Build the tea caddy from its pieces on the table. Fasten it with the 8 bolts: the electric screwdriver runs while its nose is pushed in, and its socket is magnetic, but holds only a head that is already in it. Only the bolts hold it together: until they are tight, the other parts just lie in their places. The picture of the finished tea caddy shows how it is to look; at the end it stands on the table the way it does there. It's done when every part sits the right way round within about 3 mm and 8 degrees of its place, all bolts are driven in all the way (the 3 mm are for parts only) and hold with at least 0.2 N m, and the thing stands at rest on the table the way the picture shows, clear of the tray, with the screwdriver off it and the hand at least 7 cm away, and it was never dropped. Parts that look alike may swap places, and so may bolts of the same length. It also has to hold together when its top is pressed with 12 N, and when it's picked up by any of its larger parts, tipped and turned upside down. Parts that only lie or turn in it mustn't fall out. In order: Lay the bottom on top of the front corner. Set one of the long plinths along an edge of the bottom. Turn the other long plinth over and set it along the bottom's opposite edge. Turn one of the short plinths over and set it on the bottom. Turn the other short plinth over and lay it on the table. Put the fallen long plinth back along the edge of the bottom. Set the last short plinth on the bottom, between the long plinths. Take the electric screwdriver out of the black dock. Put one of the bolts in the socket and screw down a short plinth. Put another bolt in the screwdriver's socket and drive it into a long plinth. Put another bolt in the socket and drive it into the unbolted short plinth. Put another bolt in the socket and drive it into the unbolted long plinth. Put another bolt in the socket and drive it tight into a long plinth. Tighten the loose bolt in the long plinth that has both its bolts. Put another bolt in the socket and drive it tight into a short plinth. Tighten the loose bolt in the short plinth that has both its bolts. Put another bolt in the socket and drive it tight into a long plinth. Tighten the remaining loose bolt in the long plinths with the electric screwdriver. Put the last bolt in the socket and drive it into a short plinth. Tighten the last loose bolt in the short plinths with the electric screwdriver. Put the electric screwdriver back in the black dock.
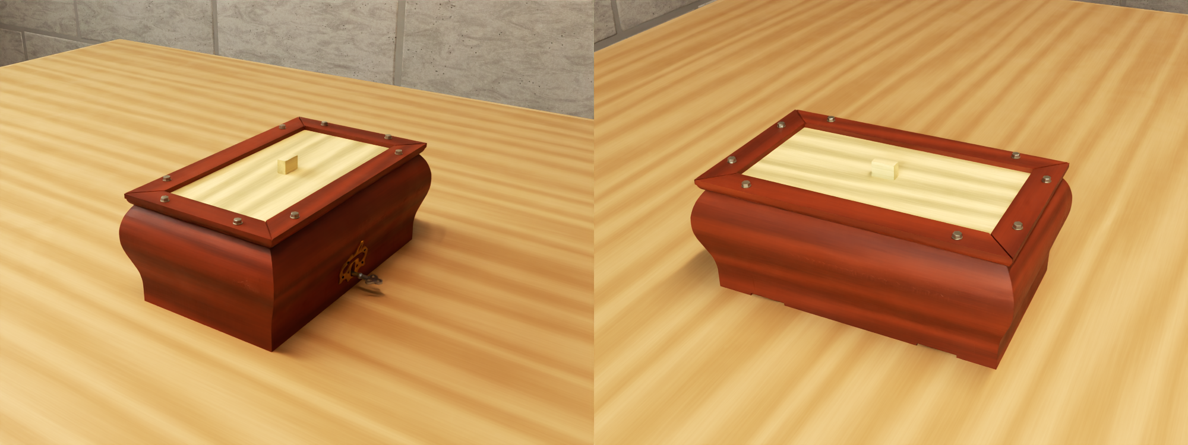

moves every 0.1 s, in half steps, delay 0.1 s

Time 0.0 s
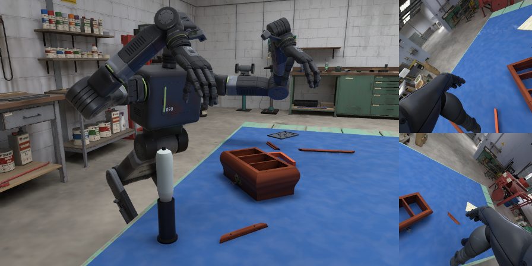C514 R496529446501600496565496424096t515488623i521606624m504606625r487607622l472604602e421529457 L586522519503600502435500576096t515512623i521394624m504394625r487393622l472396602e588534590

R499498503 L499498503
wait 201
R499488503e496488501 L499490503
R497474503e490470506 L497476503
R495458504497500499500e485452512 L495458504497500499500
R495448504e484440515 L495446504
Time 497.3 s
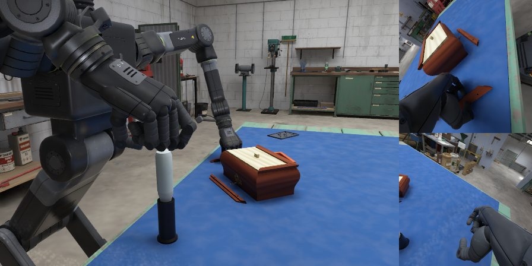C514 R482537347508597522598496481020t517523607i517572607m506544574r490540566l478539559e380495327 L525602535507599512469491594009t518472606i518438608m507456568r490459561l478460555e499482570

Lt499504500i499496500m499500505l500501504
Lt499501500m499500504r500500503
Lt499502500i499495500
Li499494500m500500501
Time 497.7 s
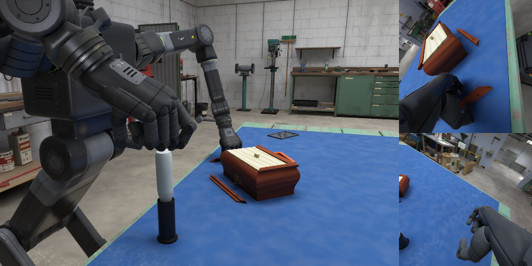C514 R482537347508597522598496481020t517523607i517572607m506544574r490540566l478539559e380495327 L525602535507599512469491594014t517474607i517434608m506457574r490460565l478461559e499482570

Lt500502500i499494500r500500501
hold
Lt500503500i499494500
Lt499504500i499494500
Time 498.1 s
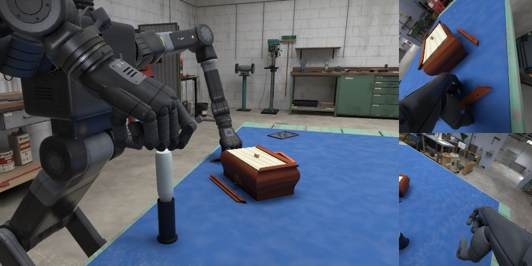C514 R482537347508597522598496481020t517523607i517572607m506544574r490540566l478539559e380495327 L525602535507599512469491594019t517476607i517428607m506457574r490460566l478461559e499482570

Li499494500
Lt500502500
Lt499504500i499494500
hold
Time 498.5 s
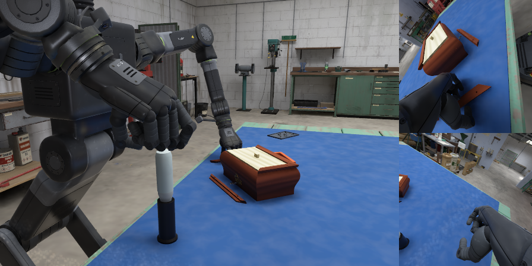C514 R482537347508597522598496481020t517523607i517572607m506544574r490540566l478539559e380495327 L525602535507599512469491595026t516480607i516423607m506457574r490460566l478461559e499482570

Lt500503500
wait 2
Li500499501
Li500500501
L500496500
L500492500i500501501
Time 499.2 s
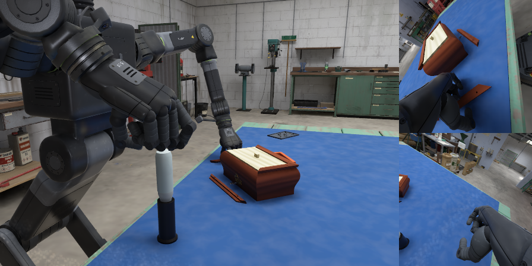C514 R482537347508597522598496481020t517523607i517572607m506544574r490540566l478539559e380495327 L524601535507599512469491595030t516483607i516420607m506457574r490460566l478461559e499482570

L502480499
L502468499i500502500
L499456498
L499448498
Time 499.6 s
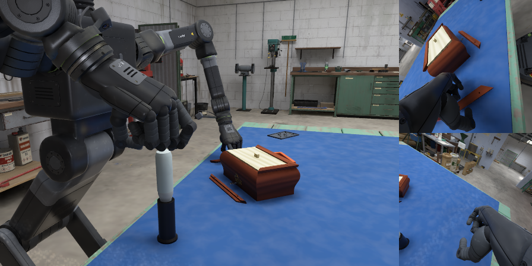C514 R482537347508597522598496481020t517523607i517572607m506544574r490540566l478539559e380495327 L525596535507599512469491594029t516483607i516422608m506457574r490460566l478461559e498476569

L499442498
L502444499
L503456501
L502472499
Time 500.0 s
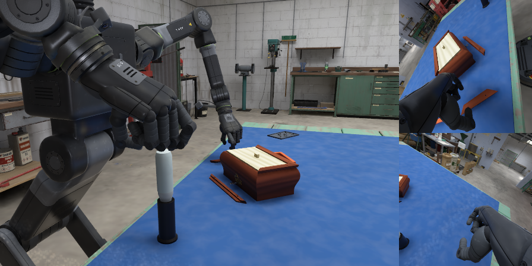C514 R482537347508597522598496481020t517523607i517572607m506544574r490540566l478539559e380495327 L525585535507599512469491595029t516483607i516422608m506457574r490460566l478461559e497465565

L502488499
L502496499
hold
hold
hold
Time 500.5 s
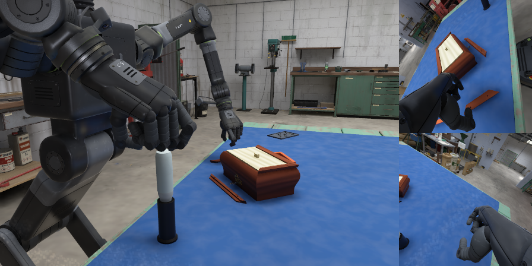C514 R482537347508597522598496481020t517523607i517572607m506544574r490540566l478539559e380495327 L525584535507599512469491594029t516483607i516422608m506457574r490460566l478461559e497464564

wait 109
L504496500500498500500
L510492503501494497500
L517488504500490496500
L521486505502488493500
L530482506501484491500
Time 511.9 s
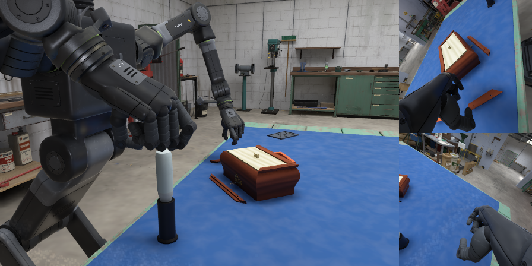C514 R482537347508597522598496481020t517523607i517572607m506544574r490540566l478539559e380495327 L528582536509599513463491592029t516483607i516422608m506457574r490460566l478461559e495463566

L534478504501480491500
L536474505499476492500
L537470507498472490500
L539466507498470490500
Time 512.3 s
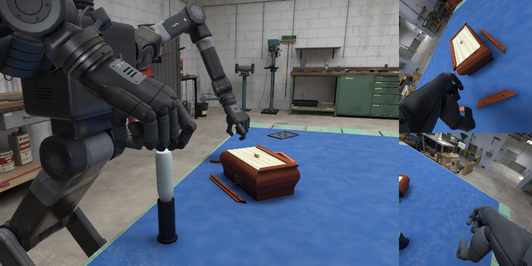C514 R482537347508597522598496481020t517523607i517572607m506544574r490540566l478539559e380495327 L535577537513598515447494585029t516483607i516422608m506457574r490460566l478461559e488463570

L537464503496470491500
L536464499493468494500
L534464493492468497500
L530462489490468497500e459530533
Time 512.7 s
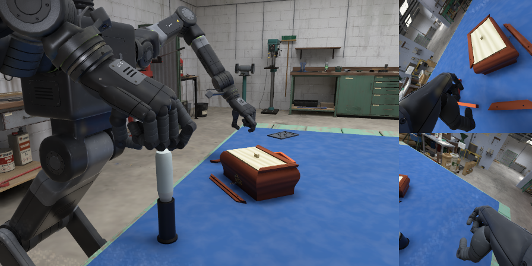C514 R482537347509597522598496481020t517523607i517572607m506544574r490540566l478539559e380495327 L543570536514598514430500571029t516483607i516422608m506457574r490460566l478461559e480466577

L526460484487470501500e460538535
L522460474484472502500e465544531
L518458468484476504500e473544525
L513460461483480506500e480546521
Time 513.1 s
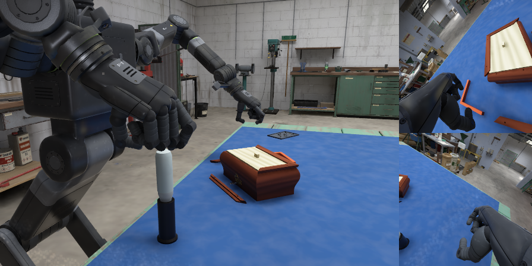C514 R481537347508597522598496481020t517523607i517572607m506544574r490540566l478539559e380495327 L547562531511599506417506555029t516483607i516422608m506457574r490460566l478461559e473474583

L511456455482484509500e487546518
L505458451483488511500e494548513
L503454447485492510500e499546509
L498454445485494510500e504544505
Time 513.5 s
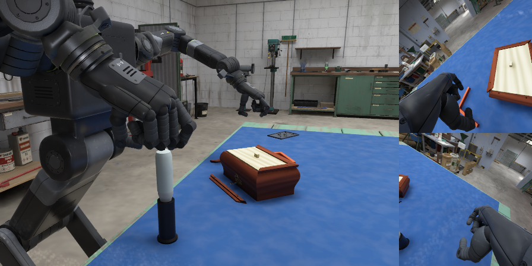C514 R482537347508597522598496481020t517523607i517572607m506544574r490540566l478539559e380495327 L549552521504600495412506546029t516483607i516422608m506457574r490460566l478461559e471484586

L494452445485498512500
L490450446487502511500e513534499
L487454449489504511500
L486456452490506508500
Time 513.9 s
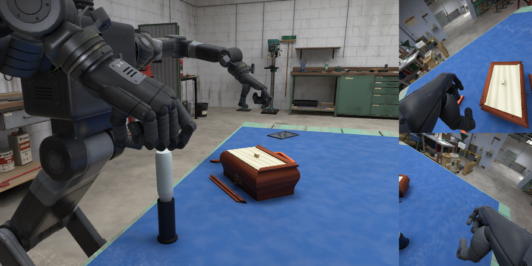C514 R482537347508597522598496481020t517523607i517572607m506544574r490540566l478539559e380495327 L547542510497599486411504546029t516483607i516422608m506457574r490460566l478461559e473491586

L486460458492506507500
L486462465494506507500
L487466471496506506500
L488474475496506506500
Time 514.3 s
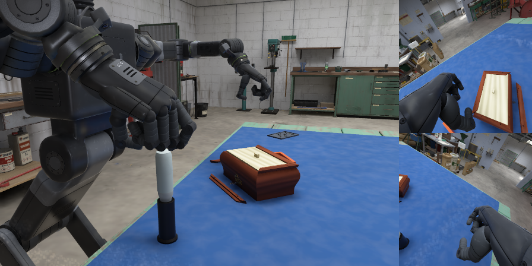C514 R482537347508597522598496481020t517523607i517572607m506544574r490540566l478539559e380495327 L543535503492598481413502549029t516483607i516422608m506457574r490460566l478461559e476494585

L491480482497506503500
L495486487499504503500
L498492494
hold
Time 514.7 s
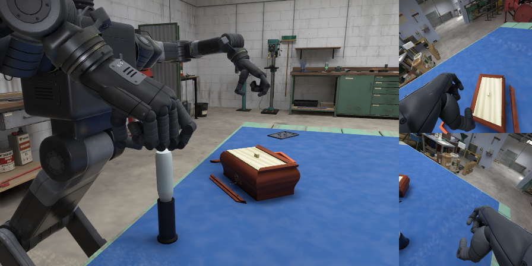C514 R482537347508597522598496481020t517523607i517572607m506544574r490540566l478539559e380495327 L542532500489598481415501552029t516483607i516422608m506457574r490460566l478461559e478495585

hold
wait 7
Rt500499500
R504500505498508501500i500501501
R508498514498522501500
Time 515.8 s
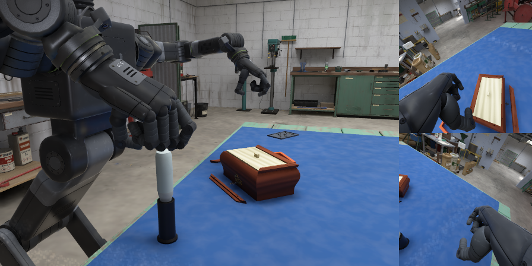C514 R482537347509597522598496479021t517522607i517572607m506544574r490540566l478539559e380495327 L542532500489598481414501552029t516483607i516422608m506457574r490460566l478461559e478495585

R512498525497540503500i500501500
R517496534495558504500
R523496538493568503500
R525496538493572503500
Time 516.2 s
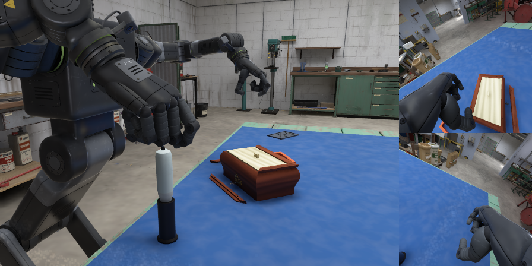C514 R484536354513598515584497446021t517522607i517573608m506544574r490540566l478539559e389502325 L542532501489598481414501552029t516483607i516422608m506457574r490460566l478461559e478495585

R524498536495572504500
R524500536496570506500e657554508
R521502533496562506500e643526516
R514500527496550506500e608488514
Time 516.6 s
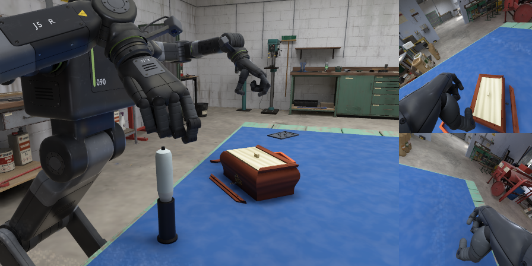C514 R489536362516599505550496413021t517522607i517573608m506544574r490540566l478539559e417512325 L542532500489598481414501552029t516483607i516422608m506457574r490460566l478461559e478495585

R508498516498532505500e566470509
hold
hold
hold
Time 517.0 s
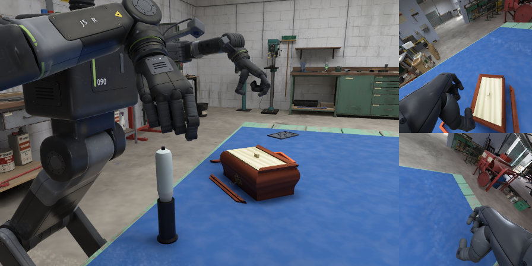C514 R491536364514599502537496407021t517522607i517573608m506544574r490540566l478539559e426508327 L542532501489597481414501552029t516483607i516422608m506457574r490460566l478461559e478495585

hold
L499498498
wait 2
B499503500
B498510500
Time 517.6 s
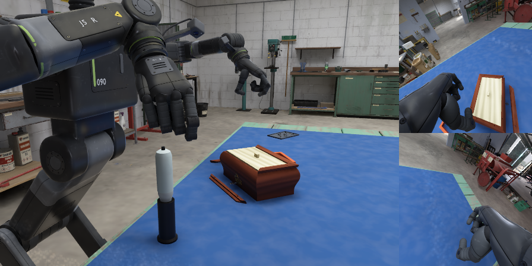C514 R491536364514599502537496407021t517522607i517573608m506544574r490540566l478539559e426508327 L542532501489598481414501552029t516483607i516422608m506457574r490460566l478461559e478495585

B495518500
R501496508498500501500 B493527501
R499496509 B491536501
B489543501
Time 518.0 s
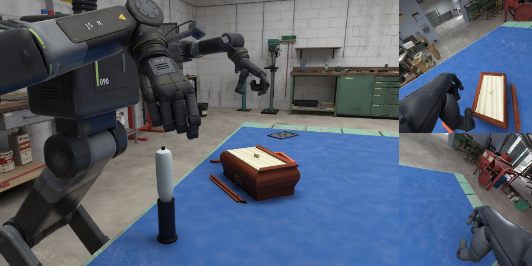C514 R492536373514599502538496407021t517522607i517573608m506544574r490540566l478539559e428508338 L543531509489598481414501552029t516483607i516422608m506457574r490460566l478461559e479495596

B487549501
B486554501
B485558501
B484561502
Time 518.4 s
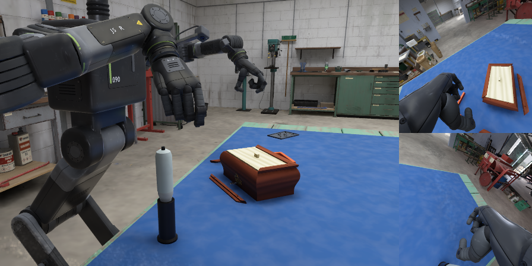C514 R494536396514599502538496408021t517522607i517573608m506544574r490540566l478539559e430508361 L545532532489598481414501551029t516483607i516422608m506457574r490460566l478461559e481495620

B484563502
B484564501
B484563501
B484561502
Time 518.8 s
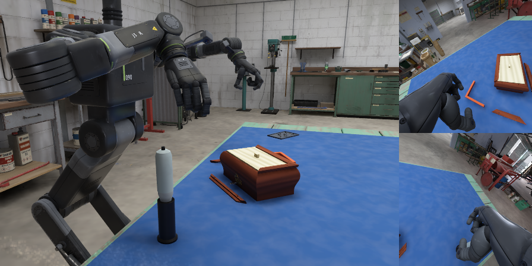C514 R498536424514599502538496408021t517522607i517573608m506544574r490540566l478539559e434508390 L548532561489598481414501551029t516483607i516422608m506457574r490460566l478461559e483495649

B486556502
B487552501
B488546501
B489539501
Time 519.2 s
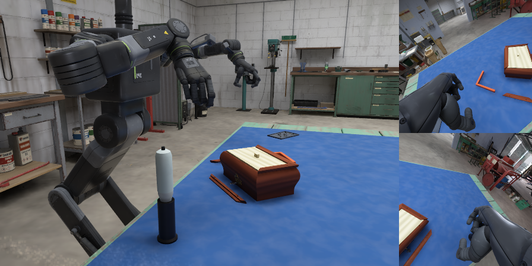C514 R501536449514599501539496408021t517522607i517573608m506544574r490540566l478539559e436508413 L550532587489597480414501551029t516483607i516422608m506457574r490460566l478461559e485495672

B492532501
B494524500
B496515500
B498507500
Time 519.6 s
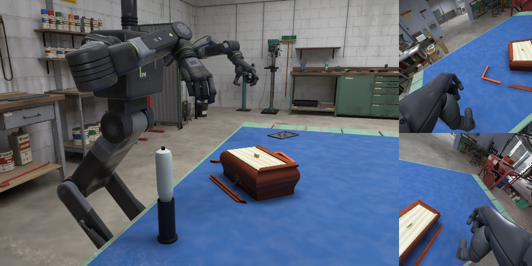C514 R502536463514599501539496408021t517522607i517573608m506544574r490540566l478539559e437508424 L551532600489597480414501550029t516483607i516422608m506457574r490460566l478461559e486496683

hold
hold
hold
hold
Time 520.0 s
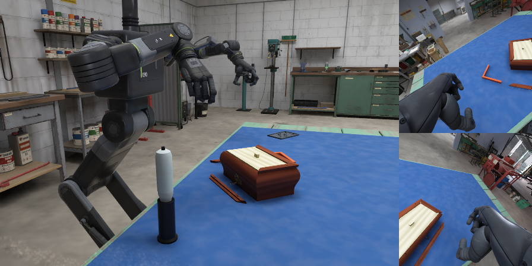C514 R502536463514599502539496408021t517522607i517573608m506544574r490540566l478539559e438508425 L551531600490598481414501551029t516483607i516422608m506457574r490460566l478461559e486495684

hold
hold
hold
hold
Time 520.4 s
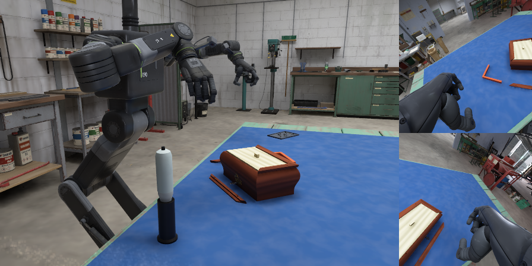C514 R502536463514599502539496408021t517522607i517573608m506544574r490540566l478539559e438508425 L551532601489597480414501550029t516483607i516422608m506457574r490460566l478461559e486495684

hold
hold
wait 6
R500508500
R498518501e496498500
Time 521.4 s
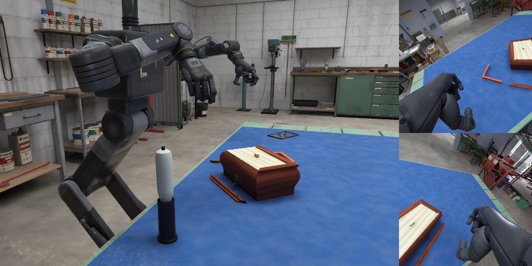C514 R502536463514599502539496408021t517522607i517573608m506544574r490540566l478539559e438508425 L551532601489597480414501550029t516483607i516422608m506457574r490460566l478461559e486495684

R498536501e490492495
R498554501e485490495
R497576499
R497592499e485524501
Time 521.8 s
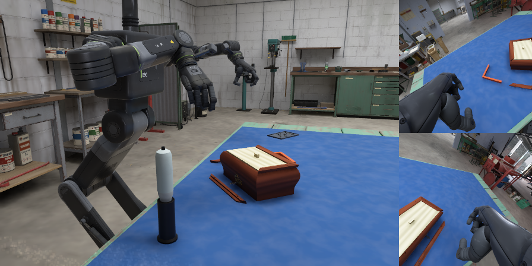C514 R502545464514599501539496408021t517522607i517573608m506544574r490540566l478539559e435508424 L551532601489597480414501550029t516483607i516422608m506457574r490460566l478461559e486495684

R495604498500502500500
R494606496
R494608496
R495606498
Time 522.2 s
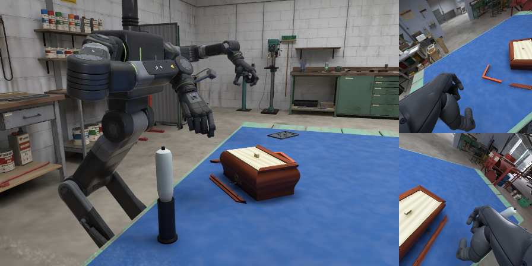C514 R501566463514599501538496408022t517522607i517573608m506544574r490540566l478539559e433516425 L551532601489597480414501550029t516483607i516422608m506457574r490460566l478461559e486495684

R494594500
R494576502
R496554501
R498536501
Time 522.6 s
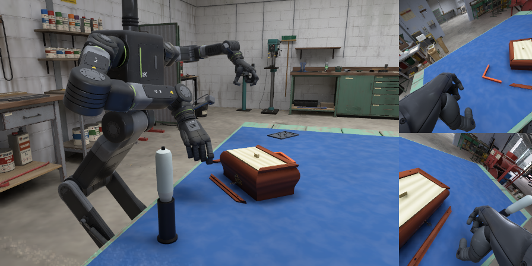C514 R500584463514599501538496408022t517522607i517573608m506544574r490540566l478539559e432523427 L551532601489598480414501550029t516483607i516422608m506457574r490460566l478461559e486495684

R500518500
hold
hold
hold
